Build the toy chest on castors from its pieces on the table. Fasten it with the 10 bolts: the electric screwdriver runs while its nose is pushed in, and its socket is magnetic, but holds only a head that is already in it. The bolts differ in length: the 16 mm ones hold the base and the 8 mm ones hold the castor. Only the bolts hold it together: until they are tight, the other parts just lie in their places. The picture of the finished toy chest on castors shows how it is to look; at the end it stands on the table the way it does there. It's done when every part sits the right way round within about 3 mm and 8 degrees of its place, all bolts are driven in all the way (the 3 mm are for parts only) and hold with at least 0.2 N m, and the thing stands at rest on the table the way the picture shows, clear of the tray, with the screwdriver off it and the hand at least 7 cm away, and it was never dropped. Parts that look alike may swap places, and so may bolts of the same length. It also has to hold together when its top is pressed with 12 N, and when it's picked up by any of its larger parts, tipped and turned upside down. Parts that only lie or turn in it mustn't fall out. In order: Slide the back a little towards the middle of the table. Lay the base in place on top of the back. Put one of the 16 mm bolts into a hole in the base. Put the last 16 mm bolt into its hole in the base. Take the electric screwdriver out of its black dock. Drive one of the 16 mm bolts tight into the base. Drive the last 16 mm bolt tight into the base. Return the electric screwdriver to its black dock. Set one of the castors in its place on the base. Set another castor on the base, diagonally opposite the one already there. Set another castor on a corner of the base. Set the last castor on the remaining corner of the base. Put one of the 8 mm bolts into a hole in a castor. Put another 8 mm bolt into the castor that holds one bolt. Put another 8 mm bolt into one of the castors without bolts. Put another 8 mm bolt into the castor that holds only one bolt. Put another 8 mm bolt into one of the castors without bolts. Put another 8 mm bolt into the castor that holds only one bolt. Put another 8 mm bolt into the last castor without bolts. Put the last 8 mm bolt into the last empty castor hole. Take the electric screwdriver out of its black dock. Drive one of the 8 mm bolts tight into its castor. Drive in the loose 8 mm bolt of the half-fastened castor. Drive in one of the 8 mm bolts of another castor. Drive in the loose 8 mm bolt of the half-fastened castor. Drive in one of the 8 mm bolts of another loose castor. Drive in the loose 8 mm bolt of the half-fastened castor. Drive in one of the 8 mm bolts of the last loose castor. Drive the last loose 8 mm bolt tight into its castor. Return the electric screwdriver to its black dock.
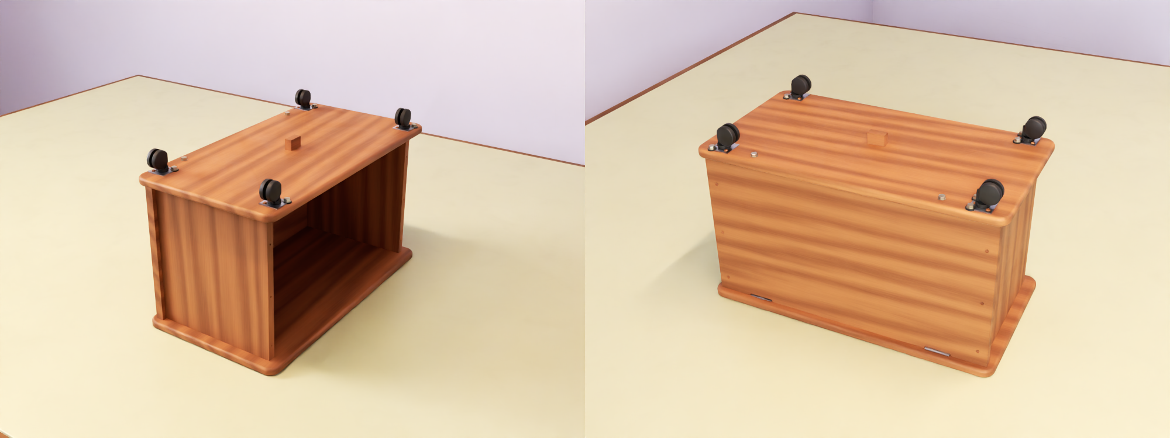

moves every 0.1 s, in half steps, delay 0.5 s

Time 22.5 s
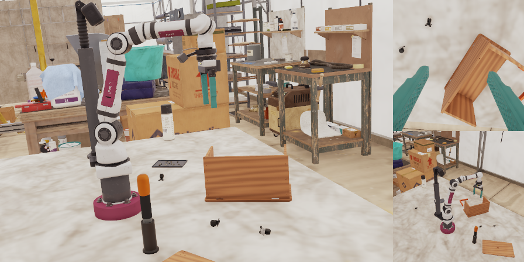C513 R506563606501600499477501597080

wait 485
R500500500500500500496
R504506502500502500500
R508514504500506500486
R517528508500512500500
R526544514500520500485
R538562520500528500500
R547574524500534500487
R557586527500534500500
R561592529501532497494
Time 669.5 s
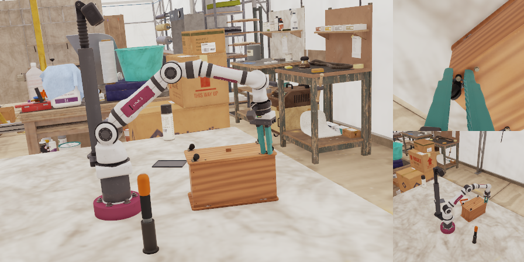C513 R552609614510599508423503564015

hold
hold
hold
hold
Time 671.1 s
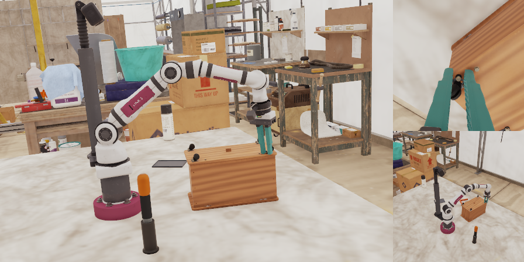C513 R552609614510599508423503564015

R499480498
R498472497
R494466494498500501503
R484468487494502506500
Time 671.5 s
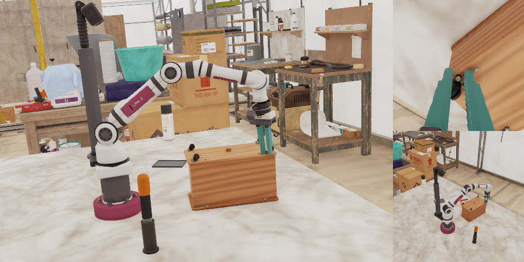C513 R552609614510599508423502564015

R470474477489504512507
R452486465482504519500
R437496453477506527507
R424508440470508535500
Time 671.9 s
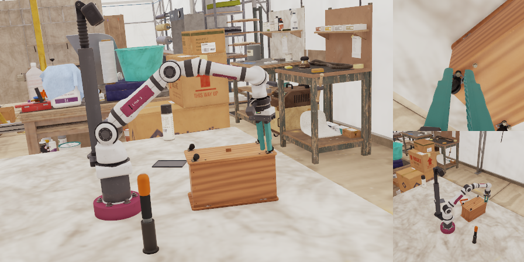C513 R551605613510599508423503564015

R414518433463508542507
R406522428460508544500
R400520427458508545506
R399518428457508543500
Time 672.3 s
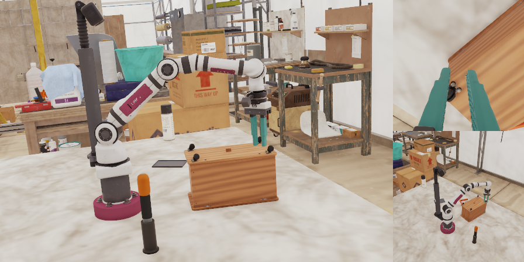C513 R544600607500600498424501565028

R398516431457508543506
R401514432456508542500
R405516431457506541503
R408516432463506535500
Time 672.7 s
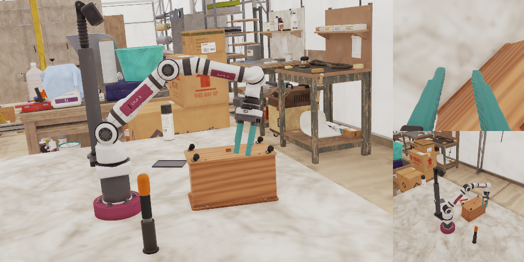C513 R526603593473593475429498570042

R406516433470504527500
R408516434478502522500
R413518436486502514500
R415522439
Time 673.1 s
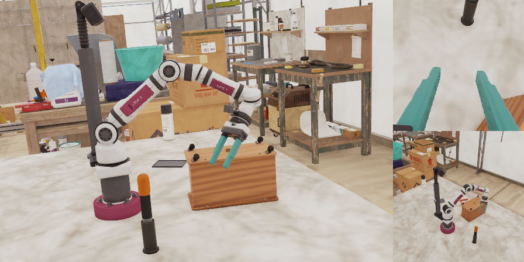C513 R505606578447571453433500574051

R414524440497500502504
R419524444
R429522449
R443522459
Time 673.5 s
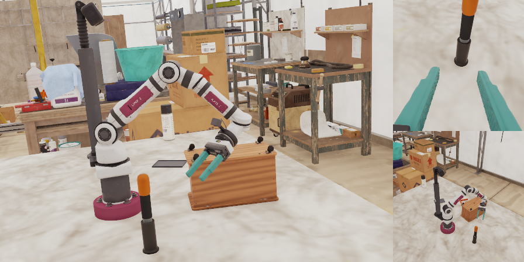C513 R486609564435550443435502576051

R453522466501500502497
R468518478
R481512486
R491506494
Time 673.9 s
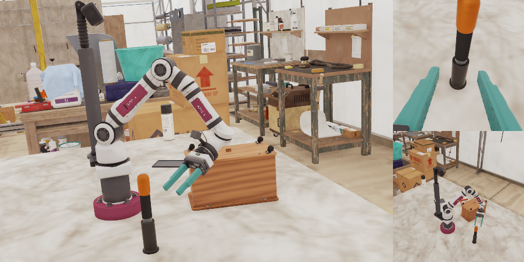C513 R469614552434548442435503576055

hold
hold
hold
hold
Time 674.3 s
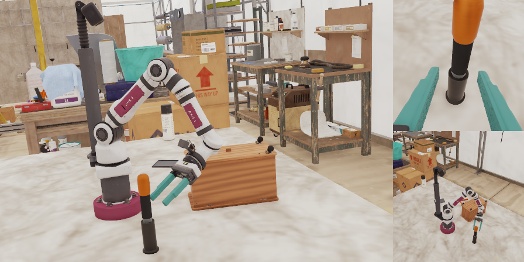C513 R461618546434548442435502576052

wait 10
R496502498
R491504494500500500503
R487506492
R485510488500500500495
R480514485
R476514482500500500489
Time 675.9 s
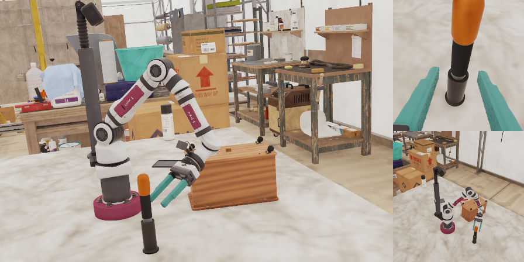C513 R460619546434548442435502576052

R477514484
R478512486
R484512487
R487508487
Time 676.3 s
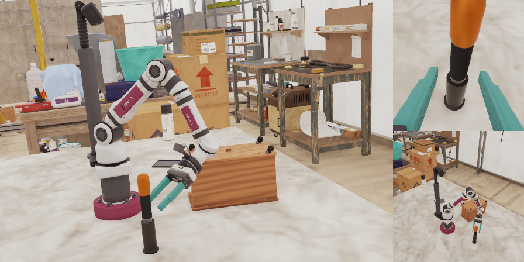C513 R457620543434548442435502576051

R490506492
R495504496499500498503
hold
hold
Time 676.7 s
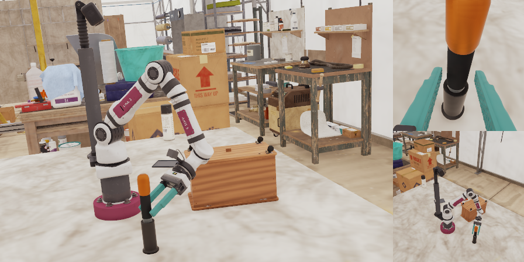C513 R453623541434548442435502576044

R500500500500500500460
R500500500500500500460
R500500500500500500460
R500500500501500502469
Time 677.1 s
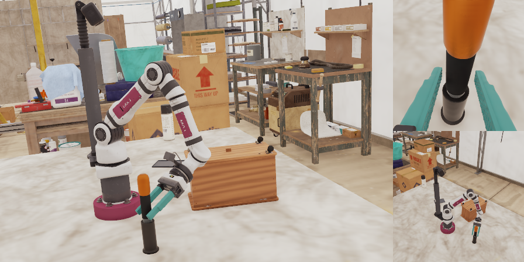C513 R451624539434548442435503576045

hold
R498500501500500500500
hold
hold
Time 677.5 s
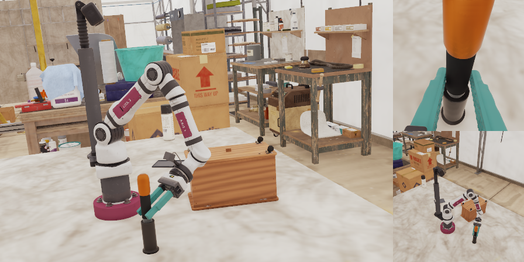C513 R451624539434548442435503576029

hold
hold
hold
hold
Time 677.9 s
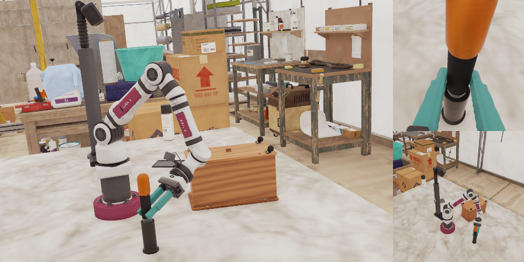C513 R451624539434548442435503576029

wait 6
R498498501
R497492502
R498480501
R497466499
R499450498
R500434500
R500420500
R499412498
R503412505
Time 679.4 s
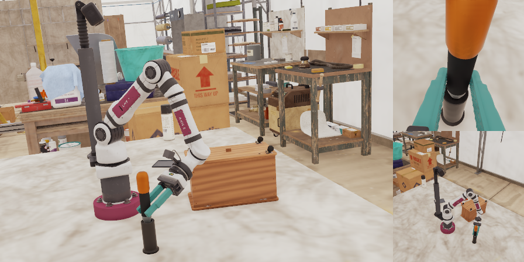C513 R451622539434549442435502576029

R510418515498498501500
R520426530498494501500
R527436547498492501500
R534448564500488500500
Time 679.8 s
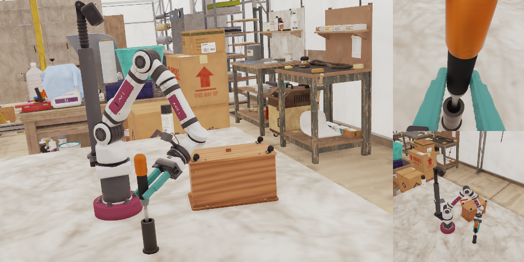C513 R451610539435549442435502576029

R544462579500486500500
R550472589502484499500
R554478594502484499500
R553478597502486499500
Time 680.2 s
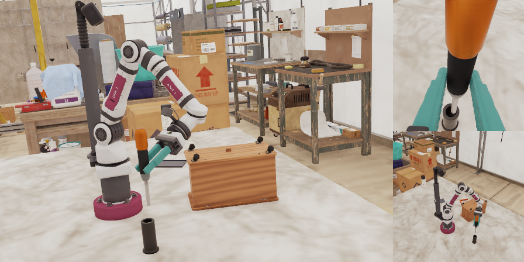C513 R453591543437549440433503574029

R554476598503486501500
R554474598503488501500
R553472597500492500500
R549474595500494500500
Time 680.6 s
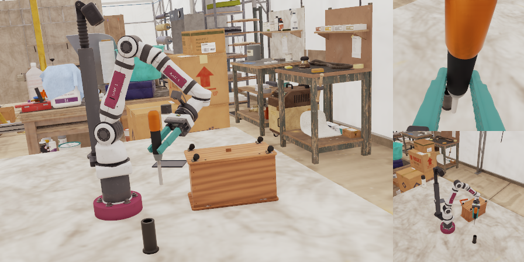C513 R463583560444549433425504566029

R545480588
R539486575
R531492561
R521496542
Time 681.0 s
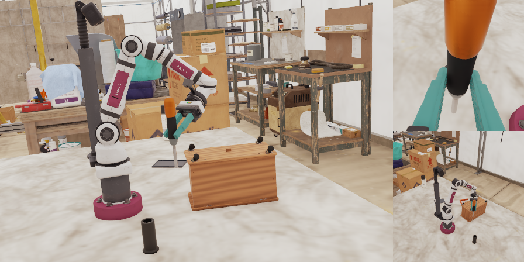C513 R474578580451550429419503558029

R511502524
R506504513
hold
hold
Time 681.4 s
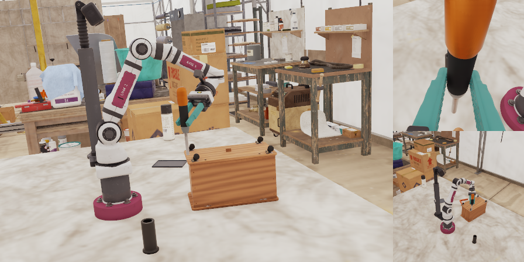C513 R483574597452550428418503557029

hold
hold
hold
hold
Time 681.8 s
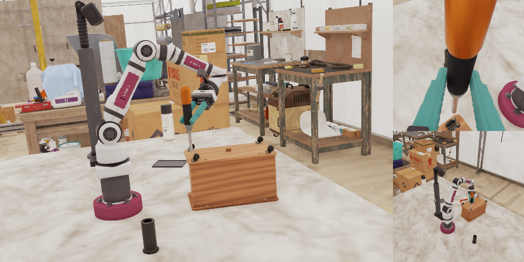C513 R485574602452550428418503557029

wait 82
R501502502
R501508502
R502514503
R502516503
R503516505
R504514502
R503512501
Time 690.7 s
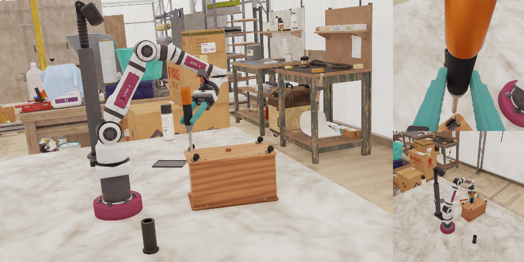C513 R485574602452550428418503557029

R500510500
R500506500
R501504502
hold
